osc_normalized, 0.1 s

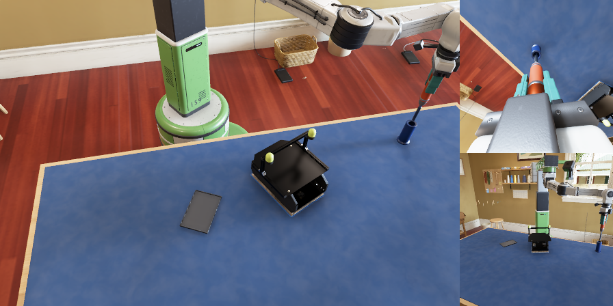R 883 328 1026, 0 0 -100, 51 -86 0, 30. Base. Camera 1175 -835 1819, -49 44 -75, 66 75 0

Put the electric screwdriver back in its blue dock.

[0.003, -0.002, -0.052, 0.000, 0.000, 0.000, 1.00, 0.000, 0.000, 0.000]
